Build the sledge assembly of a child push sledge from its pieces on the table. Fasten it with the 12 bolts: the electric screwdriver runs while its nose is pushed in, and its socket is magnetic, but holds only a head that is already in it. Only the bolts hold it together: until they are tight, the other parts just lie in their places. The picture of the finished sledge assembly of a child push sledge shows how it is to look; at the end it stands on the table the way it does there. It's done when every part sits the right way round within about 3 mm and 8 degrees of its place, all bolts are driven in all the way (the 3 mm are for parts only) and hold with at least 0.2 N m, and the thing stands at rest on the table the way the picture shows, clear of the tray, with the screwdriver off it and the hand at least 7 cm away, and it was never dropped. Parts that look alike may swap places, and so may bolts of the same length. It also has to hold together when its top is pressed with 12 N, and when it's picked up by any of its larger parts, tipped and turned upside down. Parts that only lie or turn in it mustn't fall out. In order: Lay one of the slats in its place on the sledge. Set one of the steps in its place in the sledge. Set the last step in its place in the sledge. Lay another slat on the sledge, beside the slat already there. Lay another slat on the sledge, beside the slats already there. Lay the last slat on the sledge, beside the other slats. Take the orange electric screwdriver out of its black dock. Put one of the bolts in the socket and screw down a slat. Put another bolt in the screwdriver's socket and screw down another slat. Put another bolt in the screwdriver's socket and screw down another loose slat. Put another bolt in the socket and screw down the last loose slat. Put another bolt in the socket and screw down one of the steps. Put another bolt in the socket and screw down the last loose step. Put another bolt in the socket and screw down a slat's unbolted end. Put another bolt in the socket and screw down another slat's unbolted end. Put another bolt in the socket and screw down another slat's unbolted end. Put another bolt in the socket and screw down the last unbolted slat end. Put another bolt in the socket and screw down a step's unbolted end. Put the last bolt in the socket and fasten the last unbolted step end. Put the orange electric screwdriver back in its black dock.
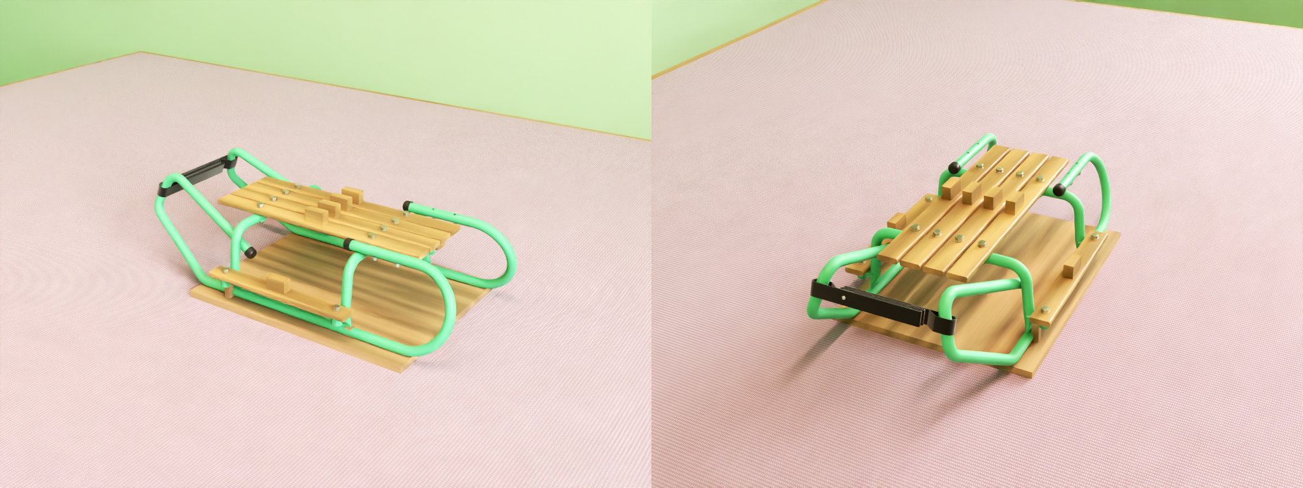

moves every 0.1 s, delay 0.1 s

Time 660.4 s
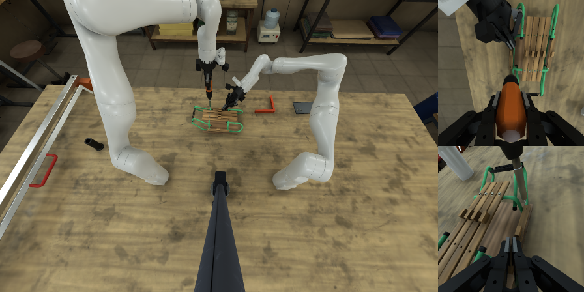C566 R509690402435565459473531591003e617610388 L487646404496600500498500400033e436542352

L503506501
L502505500
L501504499
L500502500
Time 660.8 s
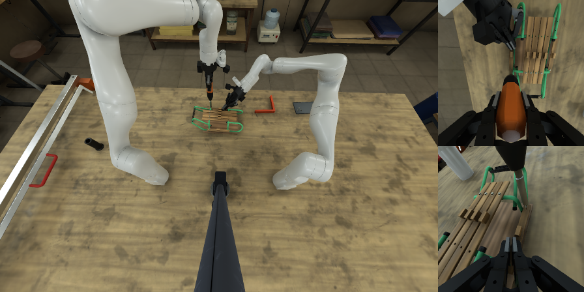C566 R509690402435565459473531591003e617610388 L488648404495600500498500400033e437543353

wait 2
L500499500
hold
L500500499
L500500500
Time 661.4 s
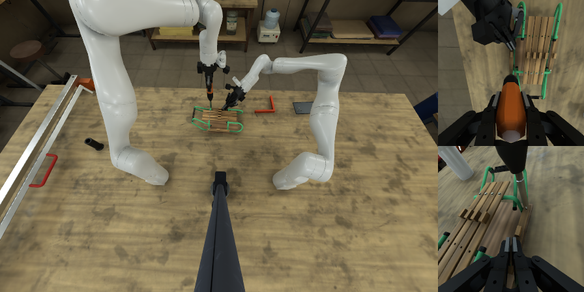C566 R509690402435565459473531591003e617610388 L488649404496600500498500400033e437543353

L500500500
hold
L500500500
L500500500
